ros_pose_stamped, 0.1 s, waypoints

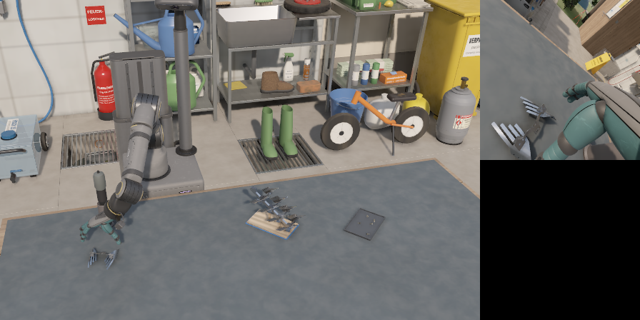R 478 -199 822, -1 0 -100, -38 -93 0, 81, tips 13 -18 100, 18 96 100, 4 96 101. Base. Camera 1741 -105 1843, -83 23 -52, 26 97 1
pose: {position: {x: 0.4776, y: -0.1986, z: 0.8216}, orientation: {x: 0.981, y: -0.192, z: -0.003, w: 0.001}}
gripper: {position: 0.0806}
thumb: {thumb_x: 0.0128, thumb_y: -0.0178, thumb_z: 0.0996}
index: {index_x: 0.0177, index_y: 0.0963, index_z: 0.1004}
middle: {middle_x: 0.0035, middle_y: 0.0965, middle_z: 0.1011}
base: {forward: 0.0000, left: 0.0000, turn_left: 0.000}

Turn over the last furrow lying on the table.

pose: {position: {x: 0.4783, y: -0.2010, z: 0.7974}, orientation: {x: 0.981, y: -0.193, z: -0.003, w: 0.001}}
thumb: {thumb_x: 0.0123, thumb_y: -0.0170, thumb_z: 0.0999}
index: {index_x: 0.0176, index_y: 0.0962, index_z: 0.1005}
middle: {middle_x: 0.0036, middle_y: 0.0962, middle_z: 0.1017}
base: {forward: 0.0002, left: -0.0004, turn_left: 0.000}
